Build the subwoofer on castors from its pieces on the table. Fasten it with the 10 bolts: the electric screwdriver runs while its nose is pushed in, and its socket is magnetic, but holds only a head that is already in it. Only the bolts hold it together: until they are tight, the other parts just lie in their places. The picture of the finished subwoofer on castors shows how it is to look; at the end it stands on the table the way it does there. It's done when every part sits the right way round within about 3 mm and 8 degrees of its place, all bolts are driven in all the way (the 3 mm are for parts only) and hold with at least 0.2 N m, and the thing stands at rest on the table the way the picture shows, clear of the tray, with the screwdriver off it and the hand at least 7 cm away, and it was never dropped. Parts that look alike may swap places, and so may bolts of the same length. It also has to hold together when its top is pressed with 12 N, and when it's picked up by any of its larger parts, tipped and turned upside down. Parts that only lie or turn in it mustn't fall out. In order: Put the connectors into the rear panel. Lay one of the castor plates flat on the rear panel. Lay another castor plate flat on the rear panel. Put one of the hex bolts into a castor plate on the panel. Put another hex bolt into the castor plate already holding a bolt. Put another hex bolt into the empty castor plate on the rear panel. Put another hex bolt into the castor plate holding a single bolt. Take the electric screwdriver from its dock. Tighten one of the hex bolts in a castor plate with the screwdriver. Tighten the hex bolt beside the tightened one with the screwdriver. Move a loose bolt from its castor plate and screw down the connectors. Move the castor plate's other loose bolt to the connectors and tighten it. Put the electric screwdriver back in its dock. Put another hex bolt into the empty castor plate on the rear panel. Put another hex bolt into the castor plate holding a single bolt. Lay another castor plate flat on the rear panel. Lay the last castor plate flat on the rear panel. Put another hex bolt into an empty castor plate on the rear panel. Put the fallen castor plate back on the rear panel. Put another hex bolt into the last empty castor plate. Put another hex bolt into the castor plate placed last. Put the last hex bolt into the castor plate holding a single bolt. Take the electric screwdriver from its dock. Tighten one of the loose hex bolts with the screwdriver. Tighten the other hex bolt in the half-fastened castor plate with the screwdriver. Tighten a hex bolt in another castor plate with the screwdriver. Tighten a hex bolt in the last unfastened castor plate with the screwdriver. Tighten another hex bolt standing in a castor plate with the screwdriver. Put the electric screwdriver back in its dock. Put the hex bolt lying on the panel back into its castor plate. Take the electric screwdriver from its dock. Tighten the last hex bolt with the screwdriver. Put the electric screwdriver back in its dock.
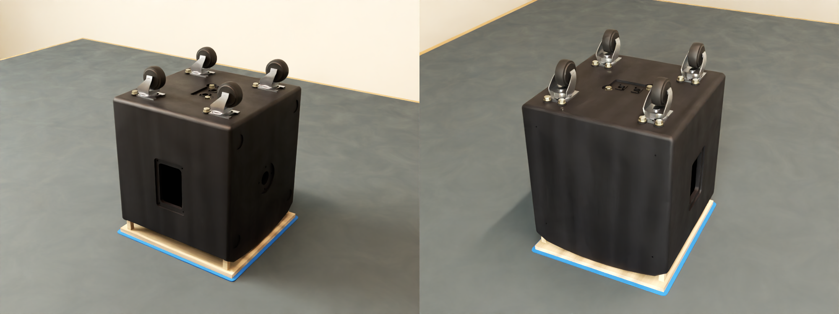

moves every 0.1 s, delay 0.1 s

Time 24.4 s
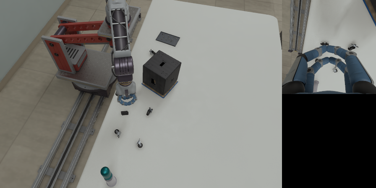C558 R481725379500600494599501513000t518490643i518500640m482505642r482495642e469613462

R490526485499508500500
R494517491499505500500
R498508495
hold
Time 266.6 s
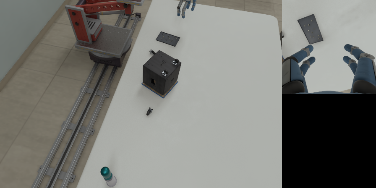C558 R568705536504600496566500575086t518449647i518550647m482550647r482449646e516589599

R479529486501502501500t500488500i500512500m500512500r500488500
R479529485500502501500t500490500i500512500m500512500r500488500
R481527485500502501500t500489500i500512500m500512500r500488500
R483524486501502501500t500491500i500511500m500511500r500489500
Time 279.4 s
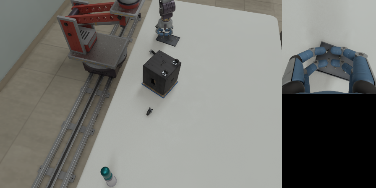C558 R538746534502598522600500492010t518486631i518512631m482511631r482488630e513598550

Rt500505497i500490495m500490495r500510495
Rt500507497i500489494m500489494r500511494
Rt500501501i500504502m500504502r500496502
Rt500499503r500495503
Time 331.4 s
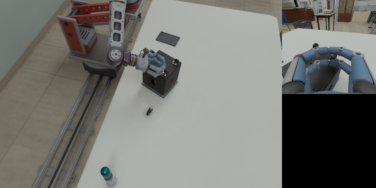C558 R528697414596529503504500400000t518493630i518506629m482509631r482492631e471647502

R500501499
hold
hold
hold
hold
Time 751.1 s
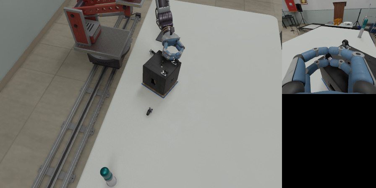C558 R543701432519526405402500480000t518493630i518506630m482509631r482491631e509617554

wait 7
R500501500
R499502500
R499502500
R499502499
R500502499
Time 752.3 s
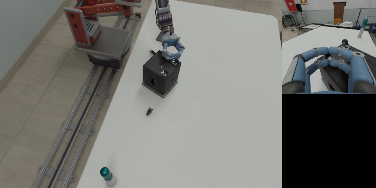C558 R543701432519526405402500480000t518492630i518506630m482509631r482491631e509617554

hold
hold
hold
hold
hold
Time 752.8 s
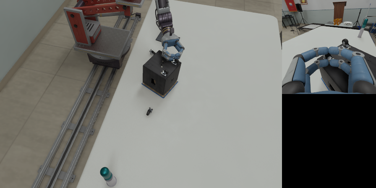C558 R543702432519526405402500480000t518492630i518506630m482509631r482491631e509618554

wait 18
R500501500
hold
hold
hold
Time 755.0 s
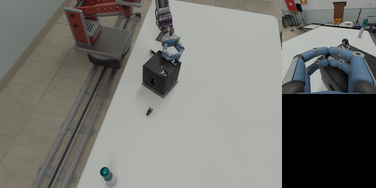C558 R543702432519526405402500480000t518492630i518506630m482509631r482491631e509618554

hold
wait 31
R500501500
hold
R500501501
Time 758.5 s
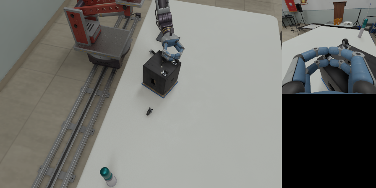C558 R543702432519526405402500480000t518493630i518506630m482509631r482491631e509618554

hold
hold
Rt500499500i500501500m500499499r500501499
Rt500498500i500503500m500500499r500500499
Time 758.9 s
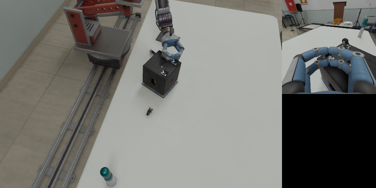C558 R543702433519526405402500480000t518493630i518506630m482509631r482491631e509618554

Rt500497501i500505501m500502500r500498500
Rt500497501
Rm500502500r500498500
hold
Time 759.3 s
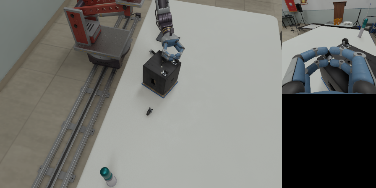C558 R543702433519526405402500480004t518490630i518510630m482510631r482490631e509618554

hold
hold
hold
hold
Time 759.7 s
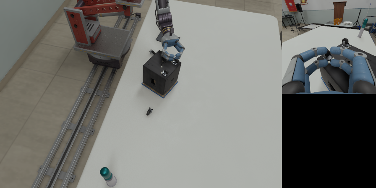C558 R543702433519526405402500480005t518489631i518511631m482511631r482489631e509618554

hold
hold
hold
hold
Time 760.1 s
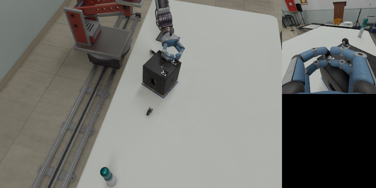C558 R543702433519526405402500480005t518489631i518511631m482511631r482489631e509618554

hold
hold
hold
hold
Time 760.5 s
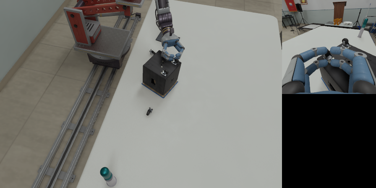C558 R543702433519526405402500480005t518489631i518511631m482511631r482489631e509618554

hold
hold
hold
hold
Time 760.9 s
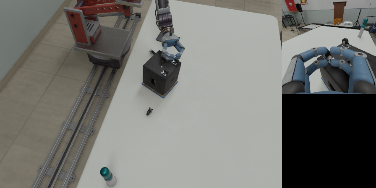C558 R543702433519526405402500480005t518489631i518511631m482511631r482489631e509618554

hold
hold
hold
hold
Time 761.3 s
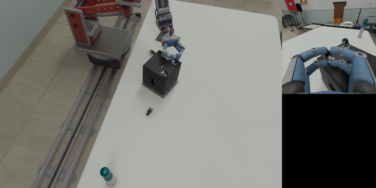C558 R543702433519526405402500480005t518489631i518511631m482511631r482489631e509618554

hold
hold
hold
hold
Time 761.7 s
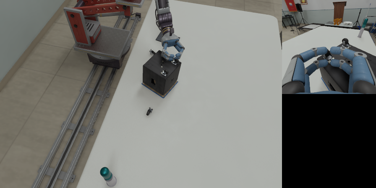C558 R543702433519526405402500480005t518489631i518511631m482511631r482489631e509618554

hold
hold
hold
hold
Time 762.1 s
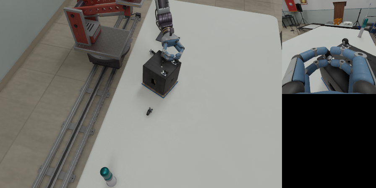C558 R543702433519526405402500480005t518489631i518511631m482511631r482489631e509618554

hold
hold
hold
hold
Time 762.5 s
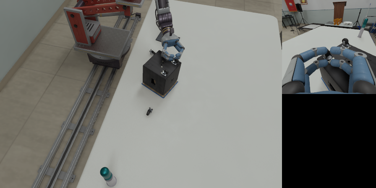C558 R543702433519526405402500480005t518489631i518511631m482511631r482489631e509618554

hold
hold
hold
hold
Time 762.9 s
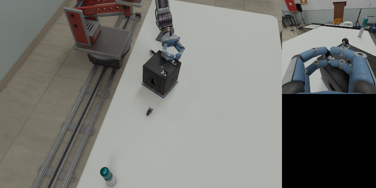C558 R543702433519526405402500480005t518489631i518511631m482511631r482489631e509618554

hold
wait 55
R500499500
R500495500
R500491500
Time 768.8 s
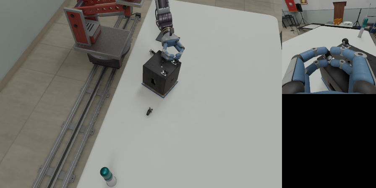C558 R543702433519526405402500480005t518489631i518511631m482511631r482489631e509618554

R500488499
R500488499
R500492500
hold
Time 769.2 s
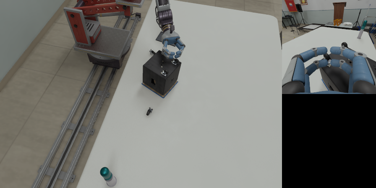C558 R543697432519526405402500480005t518489631i518511631m482511631r482489631e509615555

R500500500
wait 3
Rt500494506i500506506m500506506r500494506
Rt500479514i500524515m500524515r500476515
Rt500455518i500547518m500547518r500453518
Rt500447510i500555510m500555510r500445510
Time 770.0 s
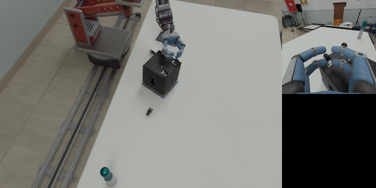C558 R543697432519526405402500480019t518482637i518517637m482518637r482482637e508615556

Rt500462502i500541501
Rt500478497i500522497m500522497r500478497
Ri500508498
Rm500503499
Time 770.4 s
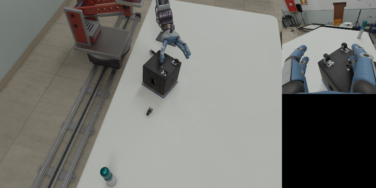C558 R543697432519526405402500480125t518430648i518571648m482571648r482429648e508615556

hold
hold
hold
hold
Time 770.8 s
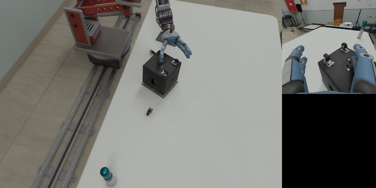C558 R543697432519526405402500480126t518426647i518574647m482574647r482426647e508615556

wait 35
R500498500
R500493500
R500489500
R500487501
R500488501
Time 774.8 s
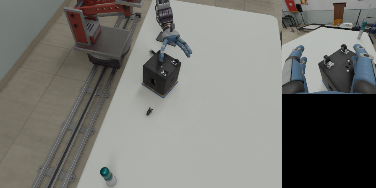C558 R543694432519526405402500480126t518426647i518574647m482574647r482426647e508614557

R500489500
R500491499
hold
hold
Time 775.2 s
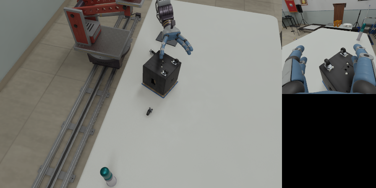C558 R543690432519526405402500480126t518426647i518574647m482574647r482426647e507611559

hold
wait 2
B500496500
B500485500
B501469500
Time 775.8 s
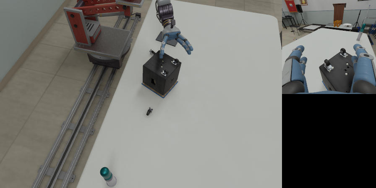C558 R543690432519526405402500480126t518426647i518574647m482574647r482426647e507611558

B501456501
B500452501
B500458501
B501471500
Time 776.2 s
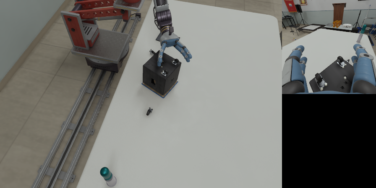C558 R539690417519526405402500480126t518426647i518574647m482574647r482426647e503611543

hold
hold
hold
hold
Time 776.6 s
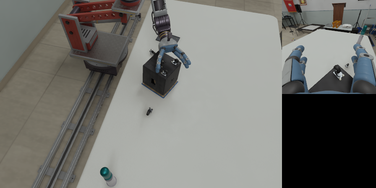C558 R537690410519526405402500480126t518426647i518574647m482574647r482426647e502611536

hold
hold
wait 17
R500499501500499501500
R500497503501498504500
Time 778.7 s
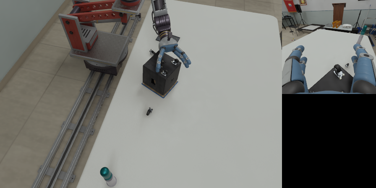C558 R537690410519526405402499480126t518426647i518574647m482574647r482426647e502611536

R499494507502496509500t500503500i500497500m500497500r500503500
R499490513503493515500t500506500i500494500m500494500r500506500
R499487518505490520500t500509500i500491500m500491500r500509500
R500485522506487524500t500510499i500490499m500490499r500510499
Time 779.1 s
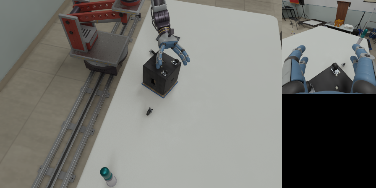C558 R537687414521532408405484473123t518430647i518569647m482569647r482431647e500607540

R499484524505486526500t500509499i500490499m500489499r500510499
R499485524505485525500t500507500i500490500m500489500r500510500
R499487523505485524500t500506500i500490500m500489500r500510500
R497488525505484525500t500506500i500489500m500489500r500511500
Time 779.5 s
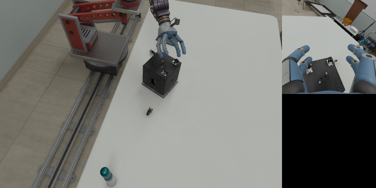C558 R537681424525547415424455453099t518441646i518557647m482556647r482443647e497598549

R497490528505483526500t500507500i500489500m500489500r500511500
R497493530506481526500t500507500i500489500m500489500r500511500
R497498531507481526500t500508500i500490500m500495500r500511500
R496502531507480525500t500508500i500495500m500495500r500505500
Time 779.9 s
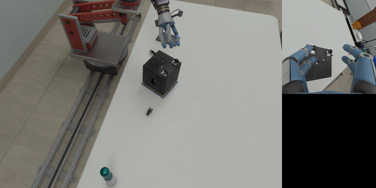C558 R535678436525561425459437434078t518450646i518544647m482543647r482456647e494591559

R496506531508479524500t500509500i500496500m500496500r500504500
R495508530508478524500t500504500i500499500m500499500r500501500
R494507528508477524500t500503500i500489499m500490499r500511499
R495508527509476523500t500511499i500478496m500477496r500522496
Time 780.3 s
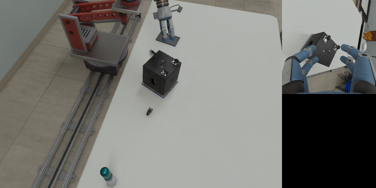C558 R533681449521577439505437422065t518458646i518539647m482540647r482461647e492588565

R496507528509476522500t500521496i500468491m500467491r500532491
R495507529509476522500t500501500i500507501m500506501r500493501
R493506528510476521500
R493507526511476519500
